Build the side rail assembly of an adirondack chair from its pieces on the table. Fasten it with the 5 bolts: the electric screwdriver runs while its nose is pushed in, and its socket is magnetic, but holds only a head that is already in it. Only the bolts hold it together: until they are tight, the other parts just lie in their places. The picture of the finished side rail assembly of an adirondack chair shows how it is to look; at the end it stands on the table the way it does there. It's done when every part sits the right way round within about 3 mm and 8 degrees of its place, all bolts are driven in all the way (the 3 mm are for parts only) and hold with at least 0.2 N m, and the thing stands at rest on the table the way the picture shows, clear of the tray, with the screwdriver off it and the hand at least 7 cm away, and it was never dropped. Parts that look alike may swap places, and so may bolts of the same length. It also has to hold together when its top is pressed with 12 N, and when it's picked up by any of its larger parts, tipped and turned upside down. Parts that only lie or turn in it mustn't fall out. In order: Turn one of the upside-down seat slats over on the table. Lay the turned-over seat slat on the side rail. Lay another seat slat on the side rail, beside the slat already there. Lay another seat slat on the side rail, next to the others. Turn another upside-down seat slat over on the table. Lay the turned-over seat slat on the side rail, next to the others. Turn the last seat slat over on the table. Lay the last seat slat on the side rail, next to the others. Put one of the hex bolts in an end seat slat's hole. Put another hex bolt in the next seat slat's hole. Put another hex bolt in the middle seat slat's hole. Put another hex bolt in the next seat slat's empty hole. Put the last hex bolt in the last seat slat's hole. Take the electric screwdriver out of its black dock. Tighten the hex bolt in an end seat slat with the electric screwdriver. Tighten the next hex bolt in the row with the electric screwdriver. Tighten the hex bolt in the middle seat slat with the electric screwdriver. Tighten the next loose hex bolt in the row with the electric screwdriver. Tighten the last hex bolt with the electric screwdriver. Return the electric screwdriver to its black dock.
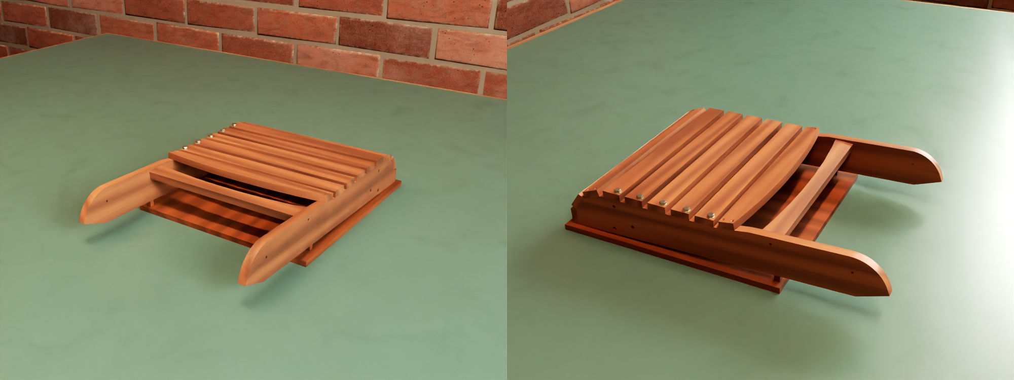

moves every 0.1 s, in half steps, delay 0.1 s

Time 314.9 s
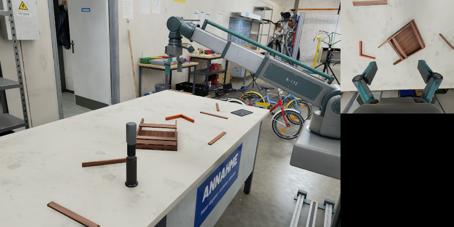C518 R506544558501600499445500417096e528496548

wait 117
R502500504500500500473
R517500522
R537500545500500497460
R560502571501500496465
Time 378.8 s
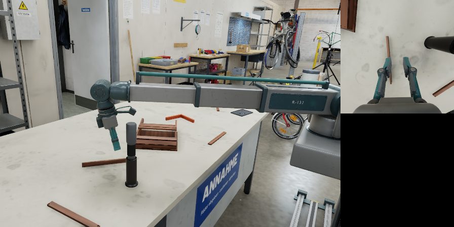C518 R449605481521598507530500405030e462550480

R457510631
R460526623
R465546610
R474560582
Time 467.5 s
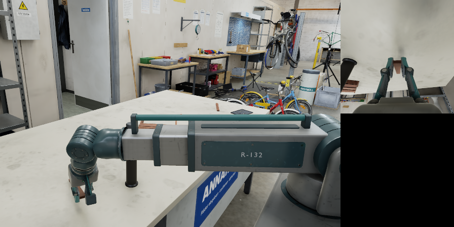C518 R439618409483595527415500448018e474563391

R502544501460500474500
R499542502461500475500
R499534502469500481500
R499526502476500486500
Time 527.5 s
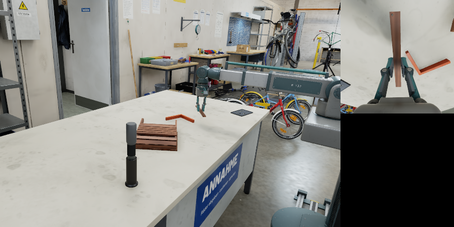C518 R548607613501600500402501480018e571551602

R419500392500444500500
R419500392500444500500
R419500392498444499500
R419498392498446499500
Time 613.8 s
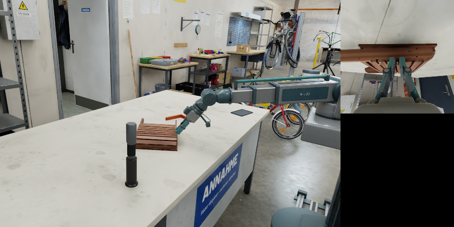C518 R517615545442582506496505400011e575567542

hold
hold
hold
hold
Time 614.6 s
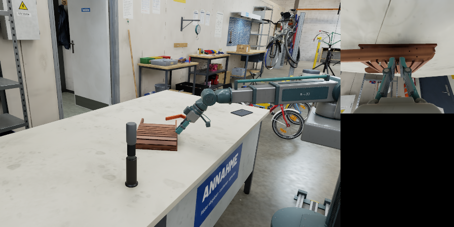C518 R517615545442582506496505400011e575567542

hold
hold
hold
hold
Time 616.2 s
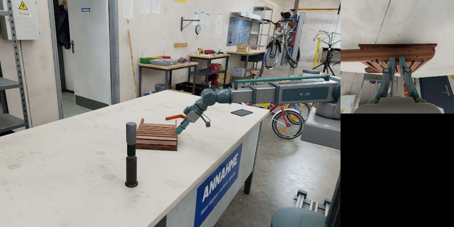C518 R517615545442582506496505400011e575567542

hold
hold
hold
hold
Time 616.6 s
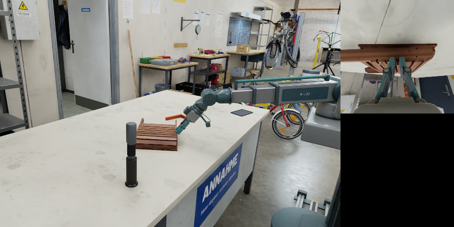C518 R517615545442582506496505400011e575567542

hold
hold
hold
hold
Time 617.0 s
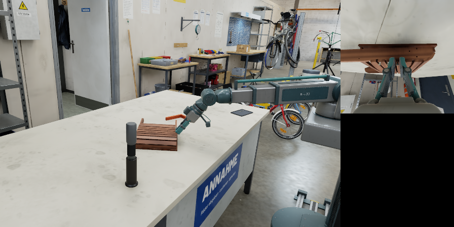C518 R517615545442582506496505400011e575567542

hold
hold
hold
hold
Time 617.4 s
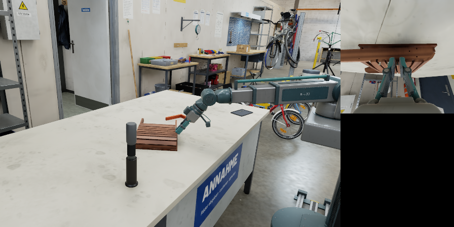C518 R517615545442582506496505400011e575567542

hold
hold
hold
hold
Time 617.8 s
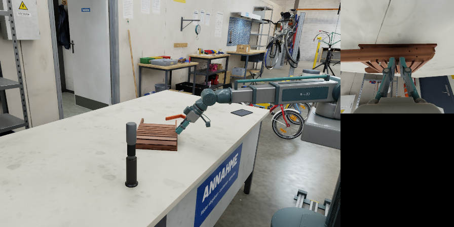C518 R517615545442582506496505400011e575567542

R500498500
R503486502498502499500
R509474509496506499504
R524472529488516499500
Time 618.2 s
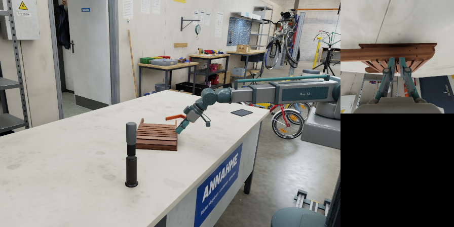C518 R517613546443582506495504400011e575565542

R542478552480530498500
R560484571471542496500
R572490585465552495500
R582494592462556495500
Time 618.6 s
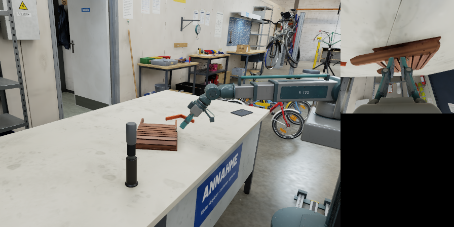C518 R526610556445583506474490404015e582562551

R584498596462558495500
R586500597462558495500
R585500599461558497503
R585500599462558498503
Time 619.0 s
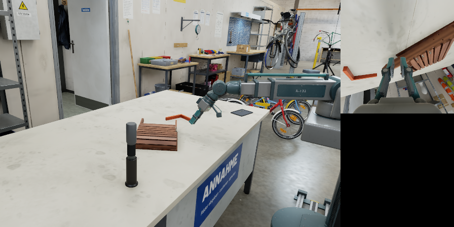C518 R540610572449586504445471422015e593560564

R583498598462558498503
R583500598461558500503
R583500598461558500497
R583502598463558501500
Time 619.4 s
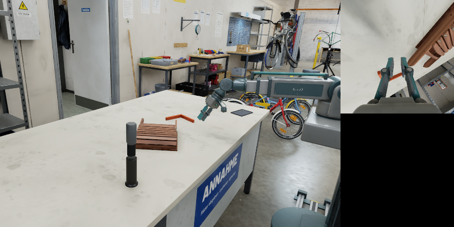C518 R553610588450587501423457453018e606560578

R581500596463558501500
R583500598463558504507
R583500598463558504500
R583500598463558504500
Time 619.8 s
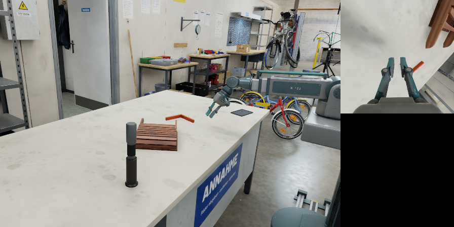C518 R565609602449586499415450485015e615560588

R582502599462558505500
R585502599462558505500
R586500600464556506500
R585498599463556508500
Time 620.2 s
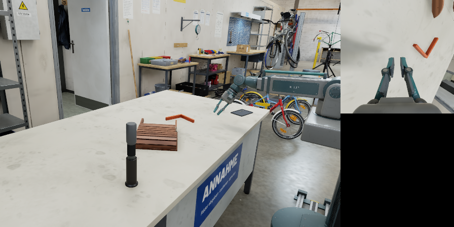C518 R581610620446584498420449530015e631561605

R582498599464556509500
R581498601464556509500
R582500602463554511500
R584500603463554511500
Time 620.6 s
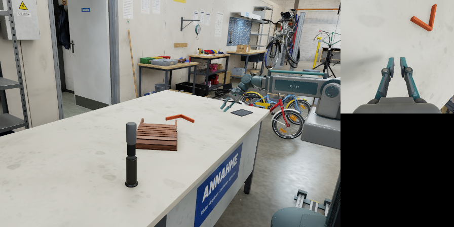C518 R595609636440580498437454563015e644562618

R584500603465554512500
R584500603464554514500
R585502601464552514500
R584504603465552515500
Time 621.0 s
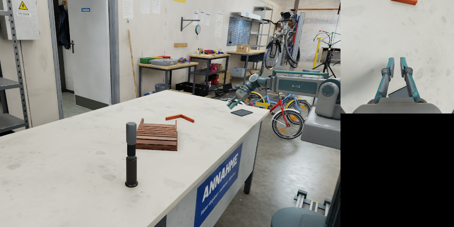C518 R609609653434575501464467587015e658564631

R584506603465552515500
R586510604466550517500
R584514606466548517500
R586522604469546517500
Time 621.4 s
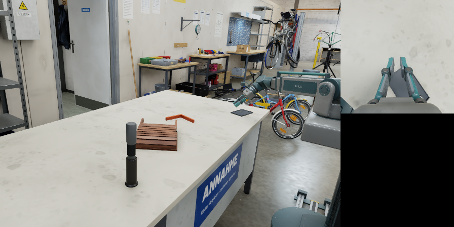C518 R623611671428569506493484598015e672568644

R583528600471542516500
R574540586478534514500
R559550569486524510500
R538554544492514504500
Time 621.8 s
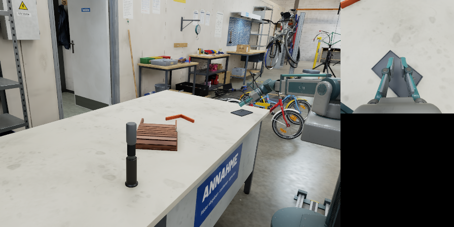C518 R635616685424564512514499599015e683575655

R518550523
R507534507
hold
hold
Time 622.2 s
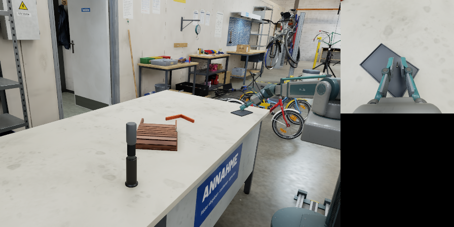C518 R638623688424563513517500599015e685581657

R500502500
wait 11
R500504500502500501500
R500508500
R501512498
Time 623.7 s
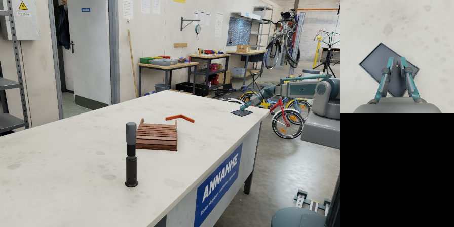C518 R638623688424563513517500599015e685582657

R501514498
R501512498
R500508500
hold
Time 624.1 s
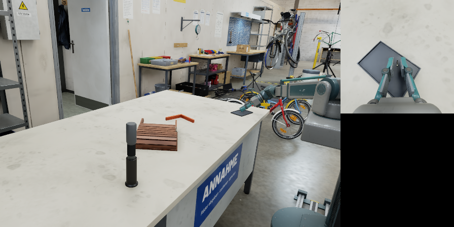C518 R638625688424563514517499599015e685583657

R500502500
R500502500500500500491
hold
hold
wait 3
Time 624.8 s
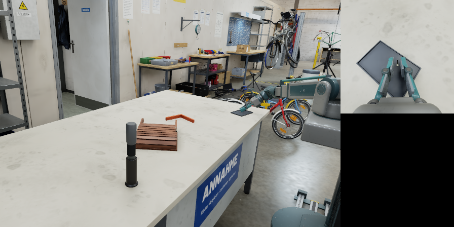C518 R638626688423563514517499599015e685584657

hold
hold
R500502500500500500497
hold
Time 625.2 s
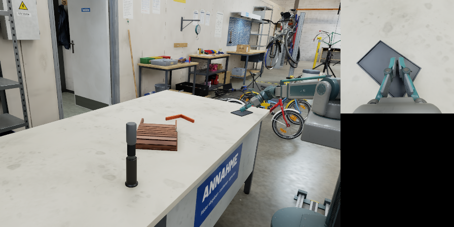C518 R638626688423563514517499599006e685584657

hold
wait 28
R500496500
R497476498501498498500
R491452489504494498500
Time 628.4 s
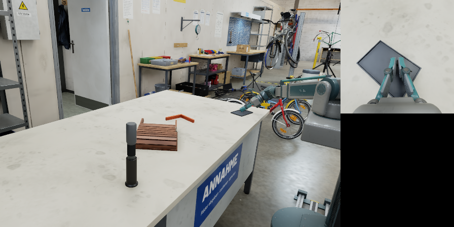C518 R638626688423563514517499599006e685583656

R474432467512484494500
R456426445518472488500
R439434423525460486500
R430446412529454484500
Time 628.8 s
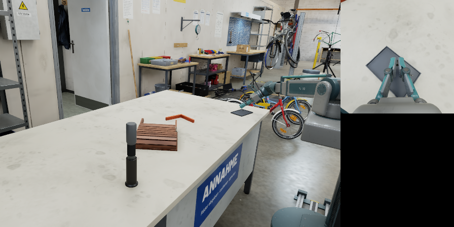C518 R633615682425566510507492599006e680572651

R425458405531450483500
R423468404533448484500
R423478402533448484500
R423482402534448487500
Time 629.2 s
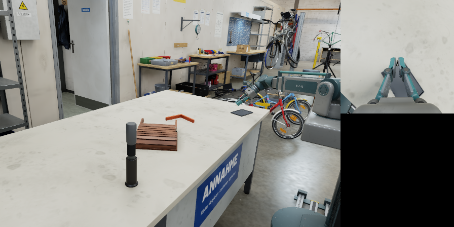C518 R621608667430572502477475594006e667564641

R422486399534446487500
R422490399534446487500
R422494399534446490500
R421498400534446490500
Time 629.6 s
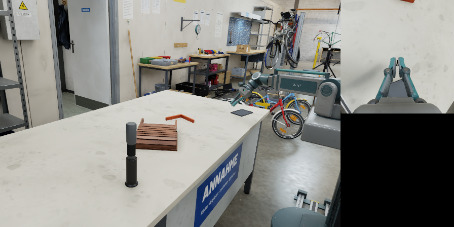C518 R609606652436577497452463579006e657561632

R421500400533444491500
R420500402533444491500
R420500402535444493500
R420498402533446494500
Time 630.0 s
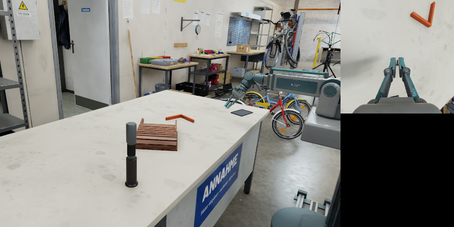C518 R594606634443582493426453548006e641558617

R420498402533446494500
R421500403533446494500
R421500403534444497500
R420500402534444497500
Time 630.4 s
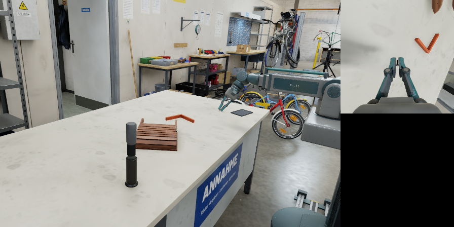C518 R583606620448585493415450517006e631557607

R420500402533444499500
R419500399533444499500
R421500400533444499500
R421500400533446499500
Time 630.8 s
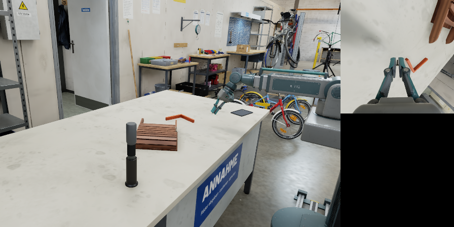C518 R568606602452588494416452475006e616556591

R421500400533446499500
R421500400532446500500
R421498400532444500500
R421498400532444503500
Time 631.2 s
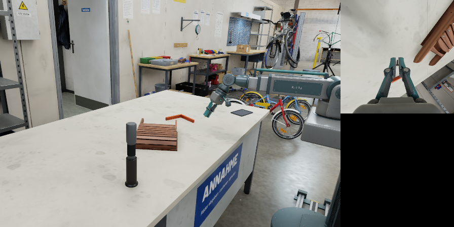C518 R555606586455589496428461442006e603556577

R420500402532446503500
R419502399532446503500
R418502398532446503500
R416500397531448505500
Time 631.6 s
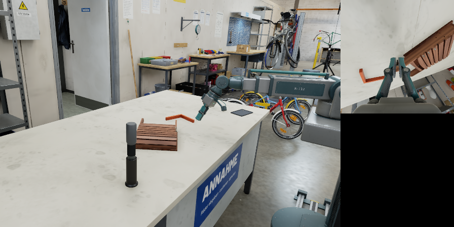C518 R541606569454589499451474417006e591556563

R416500397531448505500
R416500397528450505500
R420502402528454505500
R427504409524458504500
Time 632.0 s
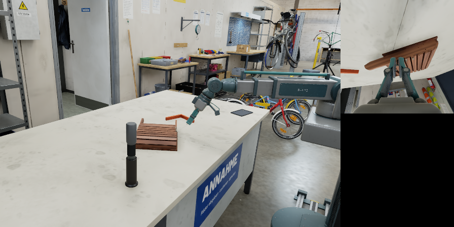C518 R529606555453588501475487404006e581557552

R441508424519468504500
R455512442512480504500
R472524463506490502500
R485530482
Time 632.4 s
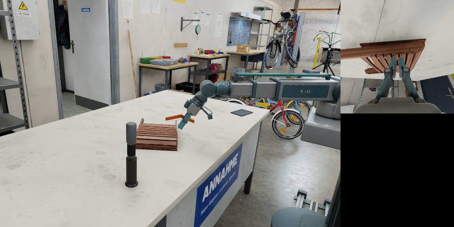C518 R518608540450587502496500400006e571559539

R495526494500498500500
hold
hold
hold
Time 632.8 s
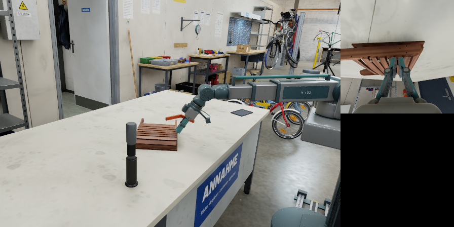C518 R516612539450587502497500400006e570562539

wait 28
R500502500501500498500
R499504502502500497500
R499506502
R500508500
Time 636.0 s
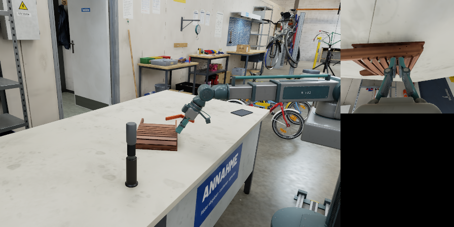C518 R516612539451587502497501400006e569562539

R500506500
R498506499
hold
R501502498
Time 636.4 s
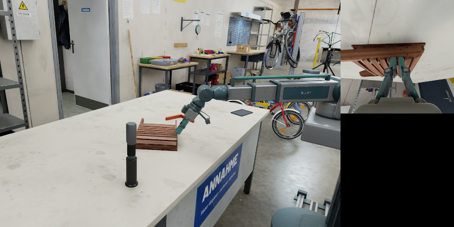C518 R516613539451587502497501400006e569563539

hold
R502500501
hold
R500500503
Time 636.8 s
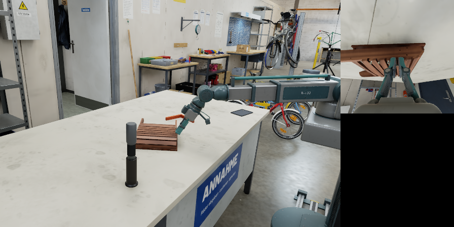C518 R516613539451587502497501400006e569563539

hold
R499500502
hold
R498500499
hold
R500502500
R500504500
R500506500
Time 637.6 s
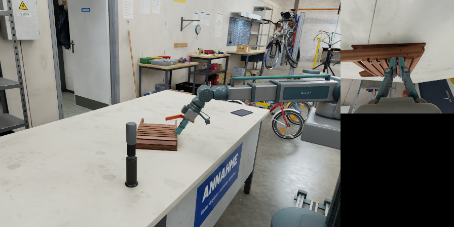C518 R516613539451587502497501400006e569563539

R500508500
R500508500
hold
hold
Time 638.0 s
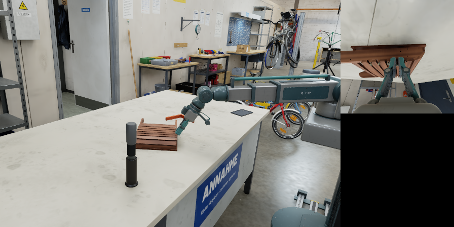C518 R516615539451587502497501400006e569564539

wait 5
R500500500500500500505
hold
hold
hold
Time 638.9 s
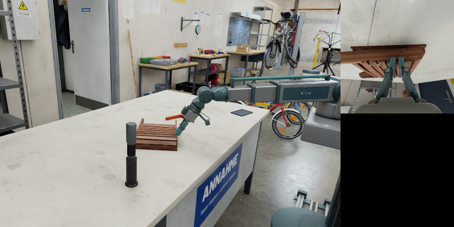C518 R516615539451587502497501400011e569564539

hold
hold
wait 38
R500494500
R503480502
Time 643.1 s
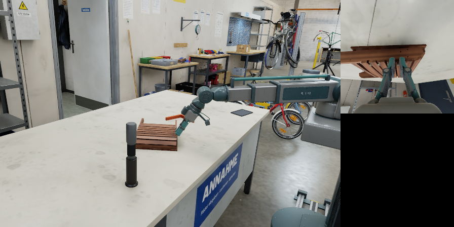C518 R516615539451587502497501400011e569564539

R513470516506498499504
R534472541514494498500
R557480569523492494500
R575488592530488492497
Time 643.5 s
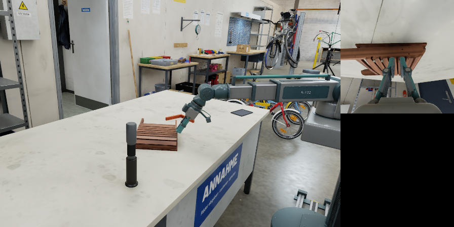C518 R519611543452588505499505400015e573560541

R584492606535488488500
R589496614536486486500
R589498617538486485500
R589500617537486482500
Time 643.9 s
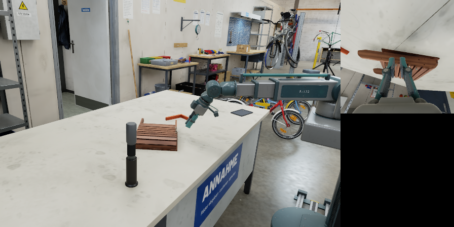C518 R533609560457588519507524403013e585559550

R592500616535486481500
R590500615535488478500
R593500614533488477504
R593498614532488476500
